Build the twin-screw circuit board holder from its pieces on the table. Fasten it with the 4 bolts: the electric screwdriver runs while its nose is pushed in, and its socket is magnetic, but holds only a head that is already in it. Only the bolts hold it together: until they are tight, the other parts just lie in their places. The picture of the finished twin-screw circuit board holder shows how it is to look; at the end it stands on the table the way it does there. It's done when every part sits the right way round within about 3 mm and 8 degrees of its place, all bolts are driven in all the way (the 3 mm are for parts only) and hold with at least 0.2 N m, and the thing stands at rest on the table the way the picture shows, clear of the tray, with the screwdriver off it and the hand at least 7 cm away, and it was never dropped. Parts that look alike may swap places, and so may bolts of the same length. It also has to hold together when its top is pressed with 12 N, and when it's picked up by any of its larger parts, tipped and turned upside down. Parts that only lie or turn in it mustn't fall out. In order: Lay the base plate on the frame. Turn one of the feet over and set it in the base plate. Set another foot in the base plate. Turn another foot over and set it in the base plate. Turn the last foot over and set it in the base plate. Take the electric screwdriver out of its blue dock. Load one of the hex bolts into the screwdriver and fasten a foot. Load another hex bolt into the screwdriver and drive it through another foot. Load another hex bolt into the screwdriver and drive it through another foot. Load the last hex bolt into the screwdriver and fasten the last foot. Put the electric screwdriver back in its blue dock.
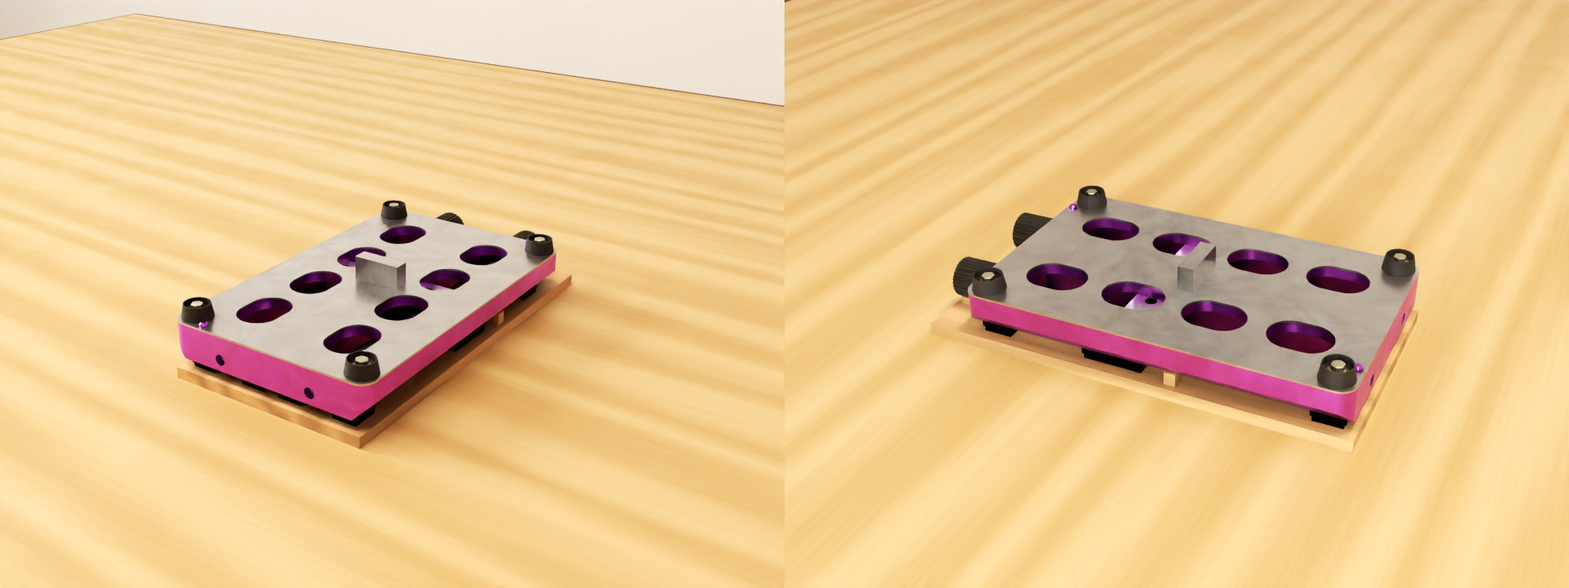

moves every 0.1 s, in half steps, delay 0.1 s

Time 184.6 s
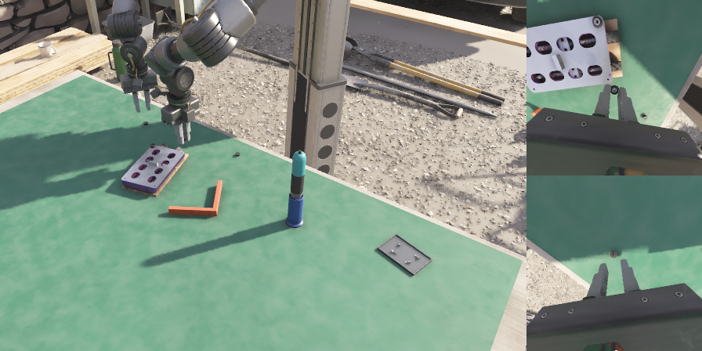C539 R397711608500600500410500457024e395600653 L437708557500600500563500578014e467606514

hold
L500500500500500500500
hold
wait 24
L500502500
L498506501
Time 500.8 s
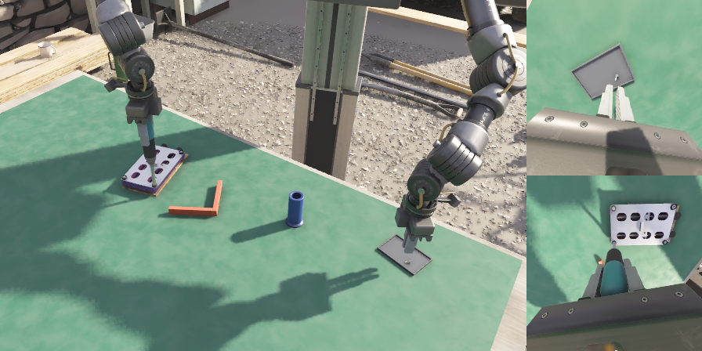C539 R422678516499600500512500599033e394579560 L586713454500600500500500400007e626616491

R500508500
hold
hold
hold
R501508502
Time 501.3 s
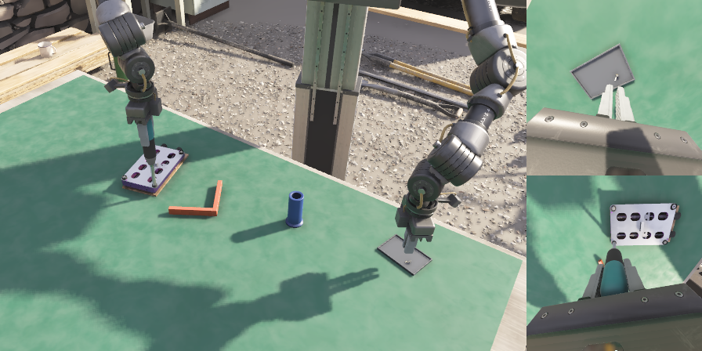C539 R422678516499600501512499599033e394579560 L586713454500600500500500400007e626616491

hold
hold
hold
hold
R500508500
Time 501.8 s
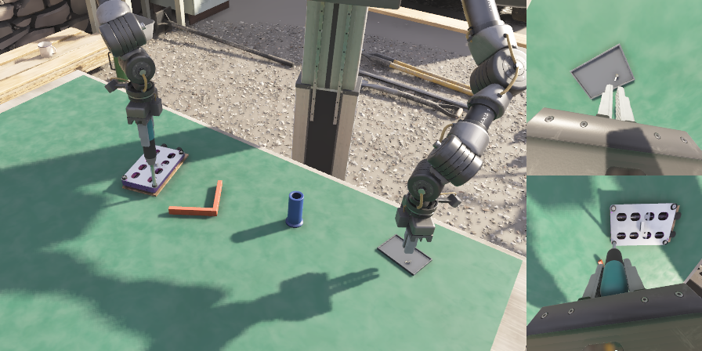C539 R422678516499600501512500599033e394579560 L586713454500600500500500400007e626616491

hold
hold
R501508502
hold
hold
